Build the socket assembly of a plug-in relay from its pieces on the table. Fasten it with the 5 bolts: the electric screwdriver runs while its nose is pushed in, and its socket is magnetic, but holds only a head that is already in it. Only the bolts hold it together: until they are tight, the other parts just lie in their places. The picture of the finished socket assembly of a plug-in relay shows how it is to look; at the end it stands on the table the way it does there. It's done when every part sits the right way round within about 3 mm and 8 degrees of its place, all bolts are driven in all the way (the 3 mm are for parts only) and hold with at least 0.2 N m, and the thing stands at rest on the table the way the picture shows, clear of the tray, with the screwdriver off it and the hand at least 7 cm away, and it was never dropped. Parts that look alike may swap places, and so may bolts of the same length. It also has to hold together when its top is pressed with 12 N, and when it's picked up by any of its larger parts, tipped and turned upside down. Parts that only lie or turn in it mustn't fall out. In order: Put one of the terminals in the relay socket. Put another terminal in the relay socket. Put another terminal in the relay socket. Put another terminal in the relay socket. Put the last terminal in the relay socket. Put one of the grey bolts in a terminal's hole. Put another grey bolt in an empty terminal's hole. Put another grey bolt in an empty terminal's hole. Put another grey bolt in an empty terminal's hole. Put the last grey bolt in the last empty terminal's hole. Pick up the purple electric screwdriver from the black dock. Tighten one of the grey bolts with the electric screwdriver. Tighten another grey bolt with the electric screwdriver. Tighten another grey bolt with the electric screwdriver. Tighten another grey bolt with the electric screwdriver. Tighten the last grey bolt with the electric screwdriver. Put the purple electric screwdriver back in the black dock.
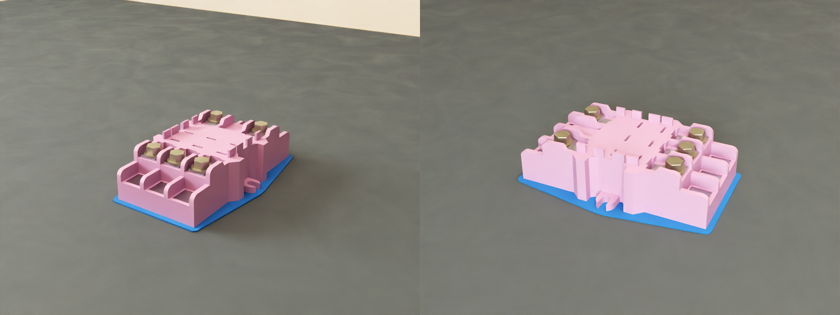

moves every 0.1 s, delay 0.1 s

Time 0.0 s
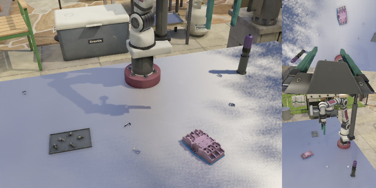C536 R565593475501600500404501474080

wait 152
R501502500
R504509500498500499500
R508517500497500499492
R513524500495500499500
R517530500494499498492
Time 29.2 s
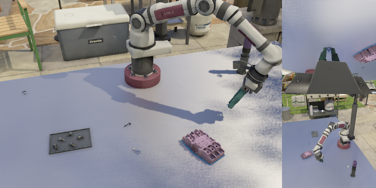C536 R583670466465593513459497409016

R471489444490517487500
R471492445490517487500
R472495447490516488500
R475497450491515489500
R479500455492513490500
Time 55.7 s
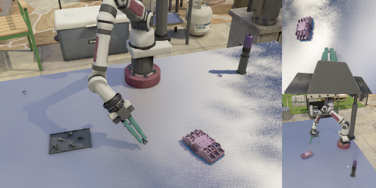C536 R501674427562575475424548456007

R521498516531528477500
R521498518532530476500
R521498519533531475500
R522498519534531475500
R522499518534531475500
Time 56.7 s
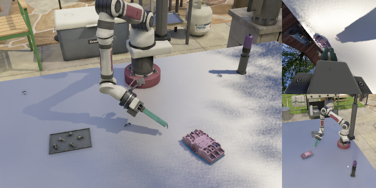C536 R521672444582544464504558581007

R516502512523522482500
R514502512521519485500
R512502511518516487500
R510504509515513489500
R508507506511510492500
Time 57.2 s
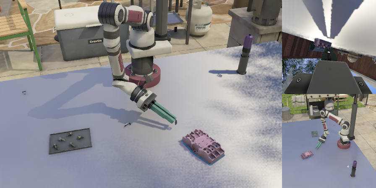C536 R529674450578538450548514586007

R504508504506506495500
R502508502503503497500
R500507501
R500506500
R500505500
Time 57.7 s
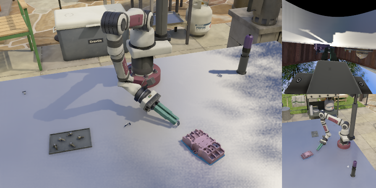C536 R531677452576537446558500582007

R500504500
hold
R500501500
R500501500
R500501500500500500519
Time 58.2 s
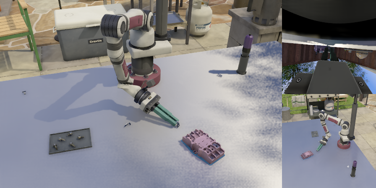C536 R531679452576537446558500582007

hold
hold
hold
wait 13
R500499500
R500495501
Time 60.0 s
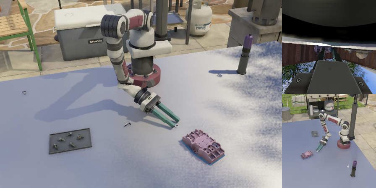C536 R531679452576537446558500582026

R500491501499499500500
R499488500498496500500
R499487500497492499500
R499491500494487498500
R500496500492481497500
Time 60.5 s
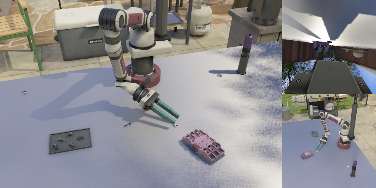C536 R531674452580535451551502586026

R500499500490476497500
R499500501489472497500
R499501501488468498500
R500501500487463498500
R500500500486459499500
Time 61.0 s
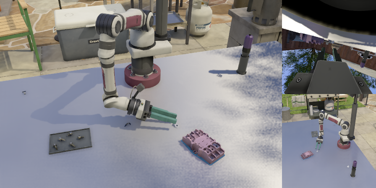C536 R530674452596524489506519598026

R500501501485456500500
R501501501484454501500
R501502501484452502500
R501502500483451504500
R500502500482451505500
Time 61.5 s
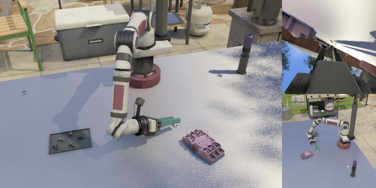C536 R531674452577531556436541565026

R500501501482451506500
R500500501482453507500
R500500500481455509500
R500500500481457509500
R500500499482461509500
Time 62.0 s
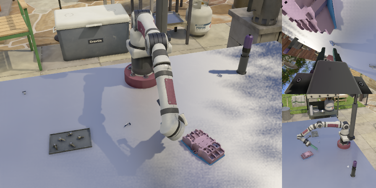C536 R531675452510561579409538482026

R500500499482465509500
R501501499483470509500
R501501500485474508500
R500500500487479506500
R500500500489483505500
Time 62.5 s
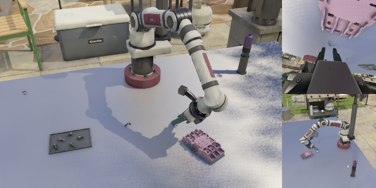C536 R531675452462578550431512428026

R500502499492488504500
R500504499495492503500
R500504500
R499503501
hold
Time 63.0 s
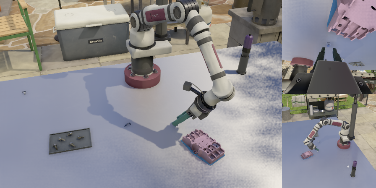C536 R531676452451580534443501418026

hold
R500500500
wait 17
R501502500500501500500
R501503501500502500500
R501506501
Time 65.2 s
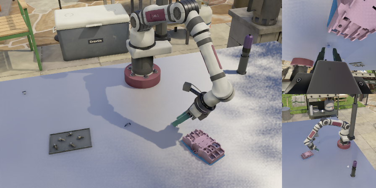C536 R531677452452580535442501418026

R501507501
R501508500500501500500
R501508500
R500507500
R500504500
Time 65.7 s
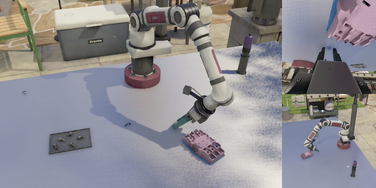C536 R531681453452580536441501419026

R500502500
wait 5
R500501500499500499497
hold
R500500500
R499500499500500500497
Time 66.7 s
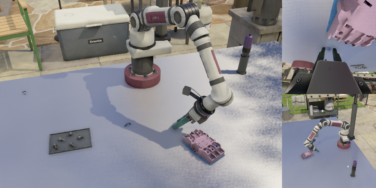C536 R531681453453580536441501419023

hold
R500500500500500500497
hold
R500500500500499500497
hold
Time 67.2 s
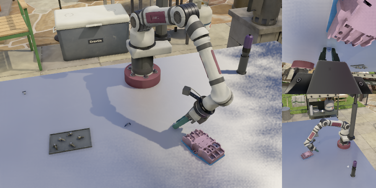C536 R531681453453580536441501419018

R500500500500500500497
hold
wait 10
R500498500
R500494500
R502487498499501499500
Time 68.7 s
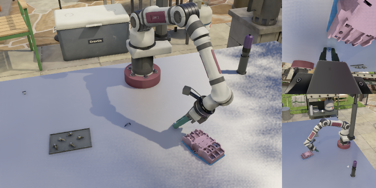C536 R531681453453580536441501419016

R505481494498502498500
R510476485495503495500
R517474476491506492500
R524475466487508488500
R531477457484510484500
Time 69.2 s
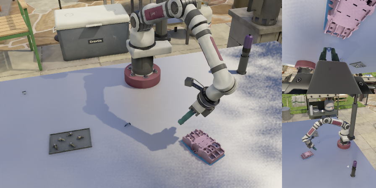C536 R537670445462587530436499423016

R533484452483512482500
R533493451482512482500
R530503456483511484500
R526510463486509486500
R519513474490507489500
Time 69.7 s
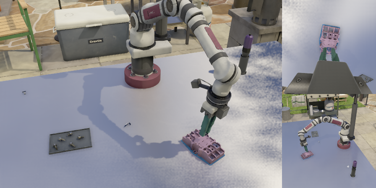C536 R552666423493599508422500437016

R512513485493504493500
R506512494
R502509498
R501505500
hold
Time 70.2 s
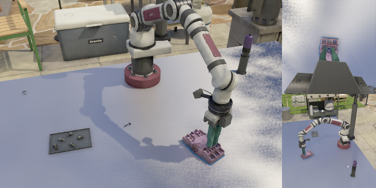C536 R557671417501600501419501441016

R500501500
hold
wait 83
R500500500501500501500
R500500500503500503500
R500501500506500505500
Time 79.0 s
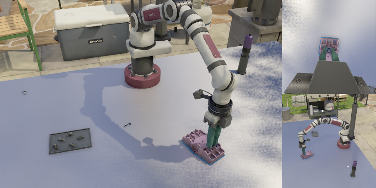C536 R557671418500600502419501441016

hold
hold
hold
hold
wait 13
R500500499500500501500
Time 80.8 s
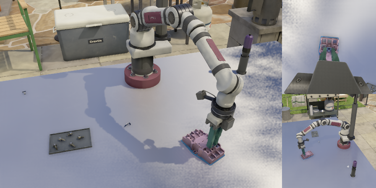C536 R557672418496600506419501441016

R500501499499500502500
R501502500
R500503501
R500503500
hold
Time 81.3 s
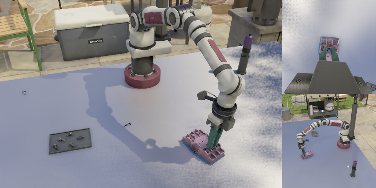C536 R557673418495600505419499441016

R500502500
R500502500
hold
hold
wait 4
R500500500500500500508
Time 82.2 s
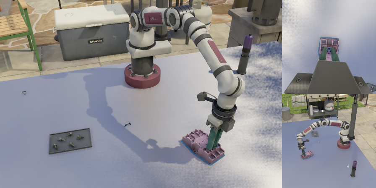C536 R557673417495600505419499441016

hold
hold
hold
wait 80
R500497500
R499493500
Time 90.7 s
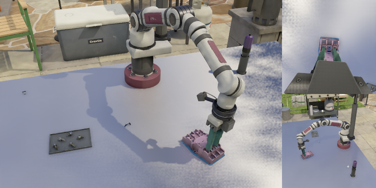C536 R557673417495600505419499441024

R496489501
R491487504499499499500
R483488509498498498500
R476491513498497498500
R467493517497497497500
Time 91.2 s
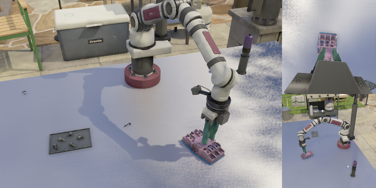C536 R551668420497600503421499439024

R461495519497496496500
R455496522496495496500
R451498523496495496500
R448501525496495495500
R445505526496494495500
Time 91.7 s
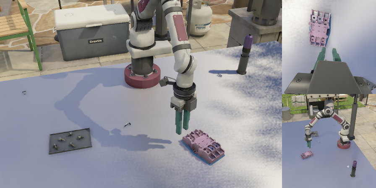C536 R530666430505600495426501433024

R445508526495494496500
R446510525496495496500
R450510522496495496500
R456510519497496497500
R464510516497496498500
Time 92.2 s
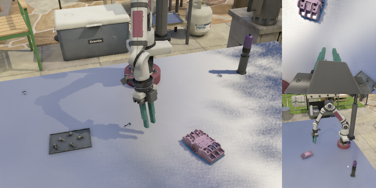C536 R504670442516598488432502426024

R471510513498497498500
R480509509499498499500
R488508507499499500500
R494506504
R497504501
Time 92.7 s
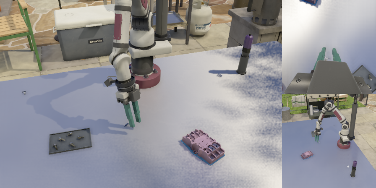C536 R492674447519597485435501424024

R500502500
hold
hold
hold
hold
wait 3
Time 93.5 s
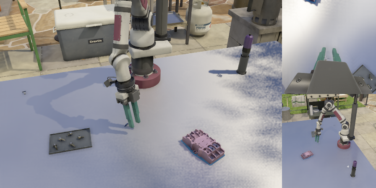C536 R492675447519597485435501424024

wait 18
R497500502502500501500
R492498506505500504500
R487499511508501508508
R483501515510501511500
R483503514509502511500
R487505510507501509500
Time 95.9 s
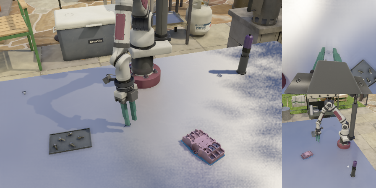C536 R488675451510599495435502424032

R493506506504501506500
R497506503502500503500
R499504501
hold
hold
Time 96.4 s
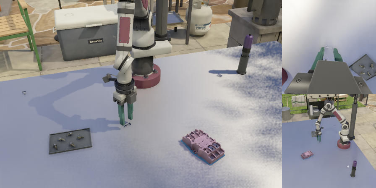C536 R484677454501600501434501425032

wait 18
R500502501
R500504501500501500500
R500506501500502499500
R500506501
R500506500
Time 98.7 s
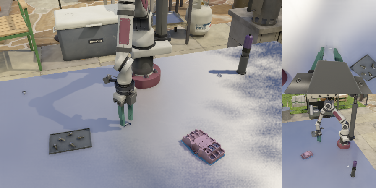C536 R484679454501600501433501426032

R500505500
R500504500
R500504500500500500497
hold
R500501500
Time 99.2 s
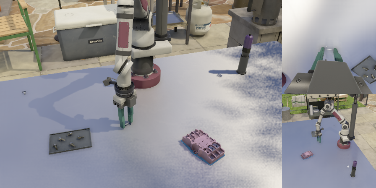C536 R484681454501600501432502426032

R500500500500500500497
R500500500500500500497
hold
R500500500500500500497
hold
